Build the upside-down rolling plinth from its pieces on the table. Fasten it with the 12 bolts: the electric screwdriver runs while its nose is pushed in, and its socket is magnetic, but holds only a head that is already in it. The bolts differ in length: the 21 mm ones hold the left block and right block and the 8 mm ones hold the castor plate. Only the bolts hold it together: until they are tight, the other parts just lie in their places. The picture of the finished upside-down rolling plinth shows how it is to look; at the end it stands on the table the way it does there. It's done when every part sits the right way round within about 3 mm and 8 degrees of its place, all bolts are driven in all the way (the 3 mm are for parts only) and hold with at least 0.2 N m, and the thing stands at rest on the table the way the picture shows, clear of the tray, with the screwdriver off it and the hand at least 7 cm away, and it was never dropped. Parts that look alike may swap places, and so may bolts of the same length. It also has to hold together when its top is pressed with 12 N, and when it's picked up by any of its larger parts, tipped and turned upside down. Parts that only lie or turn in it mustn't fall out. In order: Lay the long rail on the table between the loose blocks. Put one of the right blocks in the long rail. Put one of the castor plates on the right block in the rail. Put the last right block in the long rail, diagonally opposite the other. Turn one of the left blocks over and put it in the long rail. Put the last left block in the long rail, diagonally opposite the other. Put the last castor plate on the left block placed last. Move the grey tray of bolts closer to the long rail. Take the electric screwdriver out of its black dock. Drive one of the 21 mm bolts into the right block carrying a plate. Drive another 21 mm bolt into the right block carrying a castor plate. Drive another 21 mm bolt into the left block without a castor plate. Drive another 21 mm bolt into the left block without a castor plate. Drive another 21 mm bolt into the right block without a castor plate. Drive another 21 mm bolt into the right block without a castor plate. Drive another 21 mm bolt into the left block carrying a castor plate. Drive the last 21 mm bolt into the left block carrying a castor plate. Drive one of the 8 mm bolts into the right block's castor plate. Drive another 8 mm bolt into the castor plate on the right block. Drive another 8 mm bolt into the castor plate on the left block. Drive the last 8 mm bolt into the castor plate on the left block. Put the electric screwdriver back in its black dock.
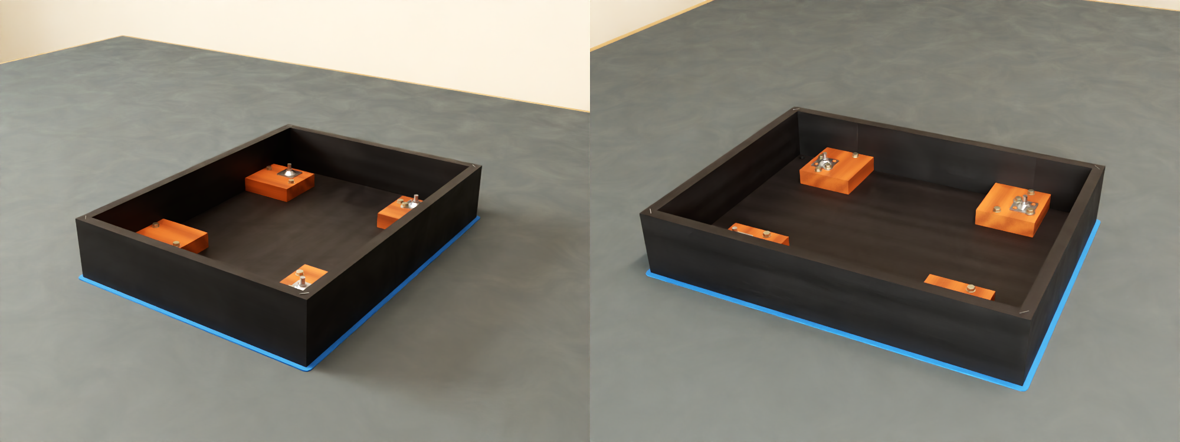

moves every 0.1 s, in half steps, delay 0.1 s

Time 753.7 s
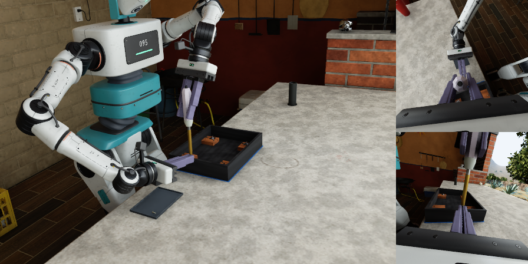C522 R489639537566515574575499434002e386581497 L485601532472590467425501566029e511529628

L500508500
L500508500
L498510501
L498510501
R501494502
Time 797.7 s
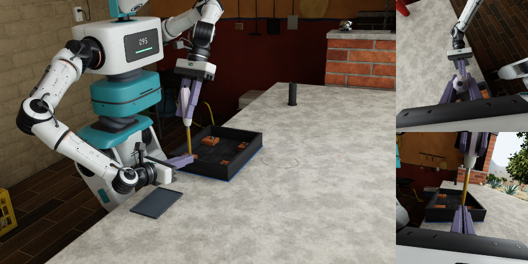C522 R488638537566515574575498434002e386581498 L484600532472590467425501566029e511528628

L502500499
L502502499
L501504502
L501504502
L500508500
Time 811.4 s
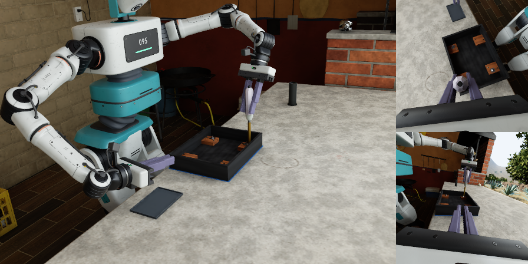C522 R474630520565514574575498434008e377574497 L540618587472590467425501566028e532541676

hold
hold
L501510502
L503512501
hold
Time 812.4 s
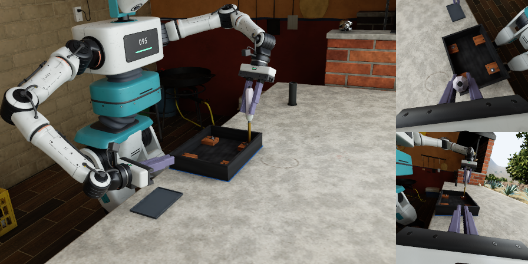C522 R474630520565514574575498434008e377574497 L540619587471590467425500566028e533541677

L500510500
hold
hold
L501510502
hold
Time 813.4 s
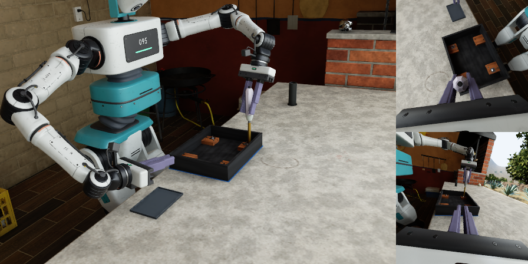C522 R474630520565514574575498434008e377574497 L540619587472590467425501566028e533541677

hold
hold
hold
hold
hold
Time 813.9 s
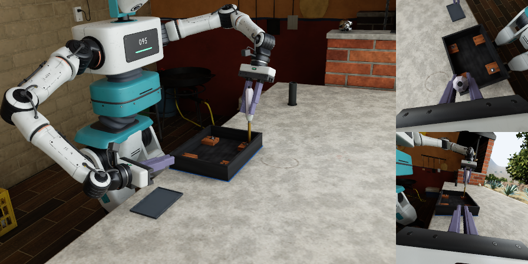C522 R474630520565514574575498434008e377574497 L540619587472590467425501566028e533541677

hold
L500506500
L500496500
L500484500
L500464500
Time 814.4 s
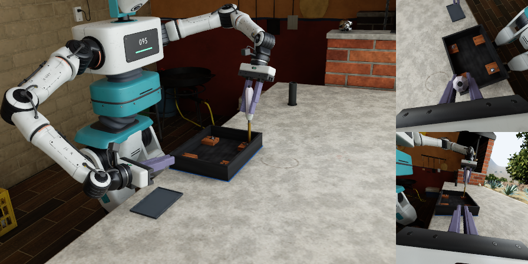C522 R474631520565514574575499434008e377574497 L540618587472590467425501566028e532540677

L498440501
L503434510499496498500
L511436519500492500500
L521444534501486502500
L531456547500480500500e487476546
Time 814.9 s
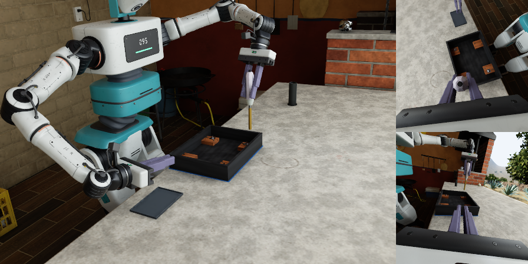C522 R474630520565514574575499434008e377574497 L543601591474590465421501561028e530533683

L539470561500474500500
L547482572500470500500
L551490582500468500500
L549492587501468502500
L549490587503466501500
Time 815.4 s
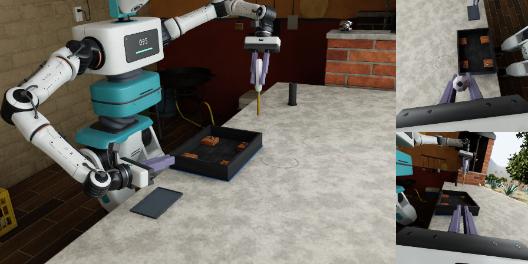C522 R474630520565514574575499434008e377574497 L555596612485590459407501536028e525532702

L549490587502466499500
L549492583500466500500
L550496580500466500500e475508549
L551498582502466499500
L549496583502466499500e478524542
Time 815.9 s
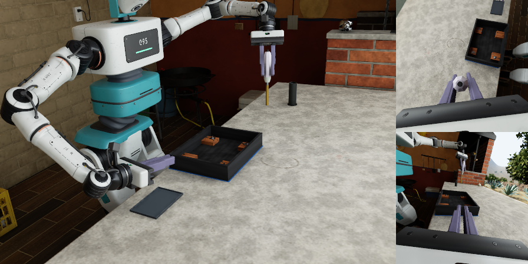C522 R474630520565514574575499434008e377574497 L569595635500590456400501503028e518536718

L551494586501466502500
L554492587501466502500
L551492586502466499500
L549492587502466499500
L550494589500466500500
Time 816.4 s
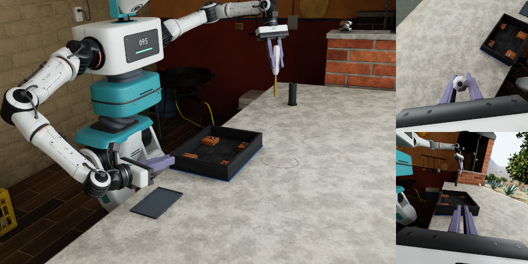C522 R474630520565514574575499434008e377574497 L584593659513590459405501470028e512542727

L552496588500466500500
L554496587502466499500
R500500500 L553496582502466499500
L553494585502466499500
L552492588502466499500e501492497
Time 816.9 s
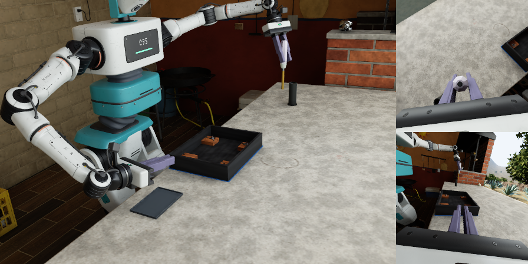C522 R474630520565514574575499434008e377574497 L598593684526590466419500441028e511544729

L552492588502466499500
L552492588502466499500
L548496585502466499500
L543496581502468499500
L537498569502474499500
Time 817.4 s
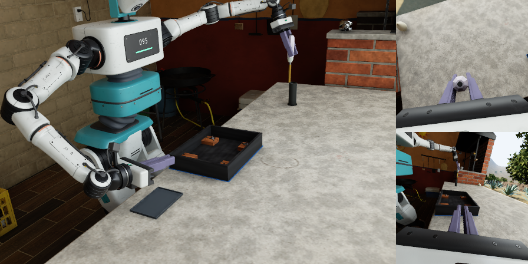C522 R474630520565514574575499434008e377574497 L612591708535591476442501418028e514542725

L529500552501480497500
L521502534501486497500
L514502517500492500500
L507500505
hold
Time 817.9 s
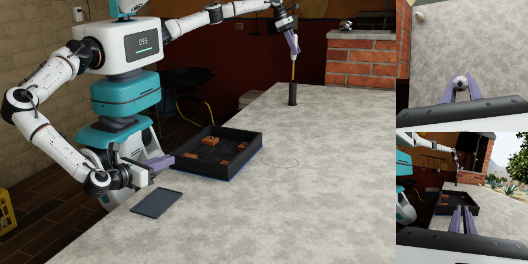C522 R474630520565514574575499434008e377574497 L617592717538590480452501412028e518541720

hold
hold
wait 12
L499500498
L501504497
L503510498
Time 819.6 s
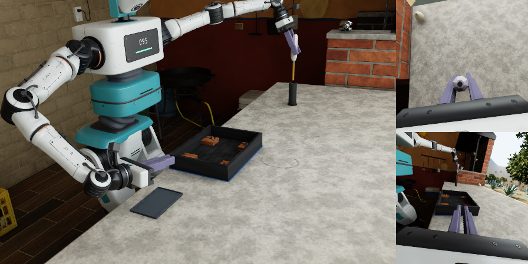C522 R474630520565514574575499434008e377574497 L617593717538590480452501412028e518542721

L503516498
L501520497
L499526498
L499536498
L502544499
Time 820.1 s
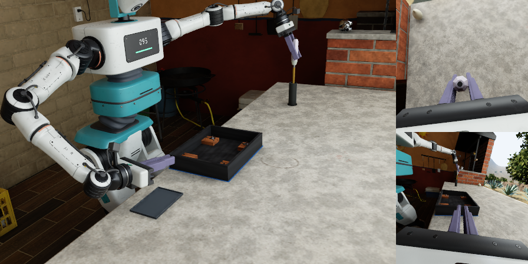C522 R474630520565514574575499434008e377574497 L618600716538590480452501412028e518544721

L502552499
L501556497
L500556500
L499550503
L499536503e502506499
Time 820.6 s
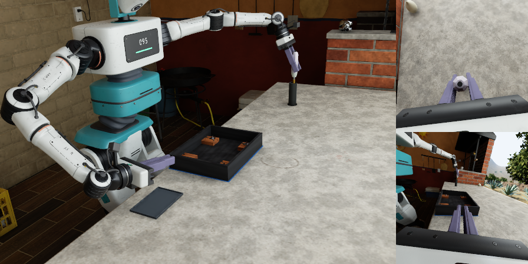C522 R474630520565514574575499434008e377574497 L618616716538590480452501412028e518550722

L500522500
L499508498
hold
hold
hold
hold
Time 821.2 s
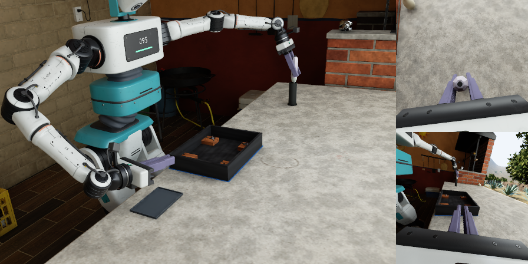C522 R474630520565514574575499434008e377573497 L618619716538590480452501412028e518550722

hold
L498500501
L497502502
L496506505
L496506505
L497508502
L499510498
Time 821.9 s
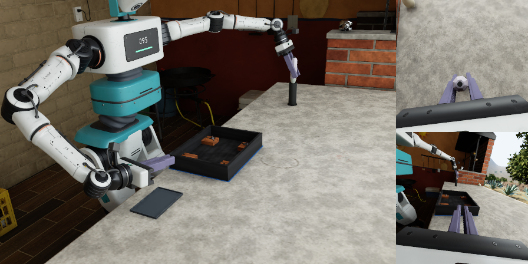C522 R474630520565514574575499434008e377573497 L617621717538590480452501412028e518551723

L499510498
L500506500
hold
L500500500
hold
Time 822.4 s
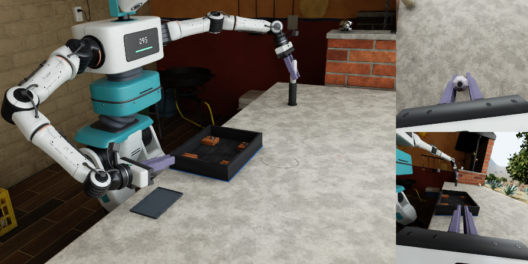C522 R474630520565514574575499434008e377573497 L617623717538590480452501412028e518551723

hold
hold
hold
L499500498500500500528
hold
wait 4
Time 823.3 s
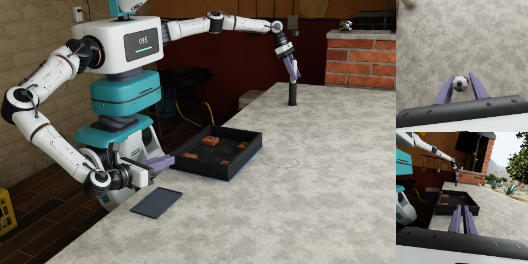C522 R474630520565514574575499434008e377573497 L617623716538590480452501412056e518551723

L497496502
L491488505
L486472508
L483456510
L481446511
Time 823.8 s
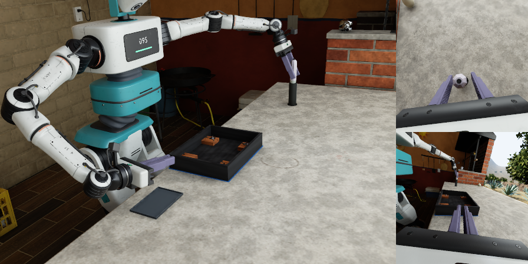C522 R474630520565514574575499434008e377573497 L615618718538590480452501412056e514550727

L480444514
L484454512
L488468507
L493484504
L497494502
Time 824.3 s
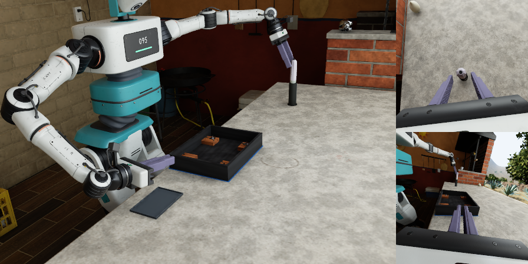C522 R474630520565514574575499434008e377573497 L611606720538590480452501412056e510548731

hold
hold
hold
hold
hold
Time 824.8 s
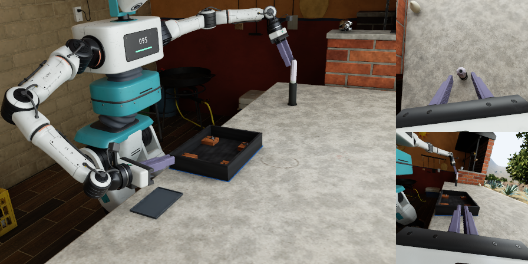C522 R474630520565514574575499434008e377573497 L610606721538590480452501412056e510548731

hold
hold
hold
hold
hold
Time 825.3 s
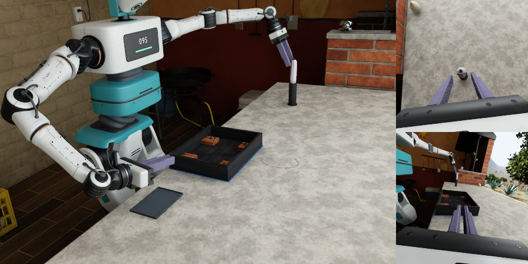C522 R474630520565514574575499434008e377573497 L610606721538590480452501412056e510548731

done
